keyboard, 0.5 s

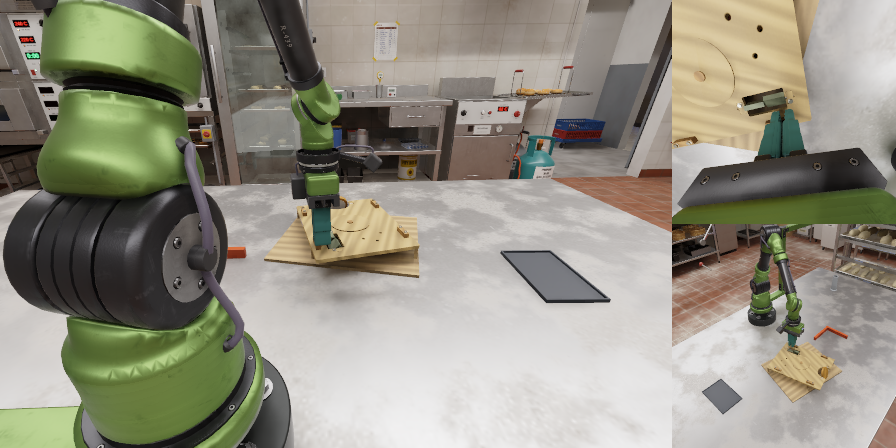R -28 255 491, 1 100 0, 19 0 -98, 6. Camera 314, -1 43 90, 100 1 0

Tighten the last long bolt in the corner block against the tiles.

> a1 s4 e41 x3
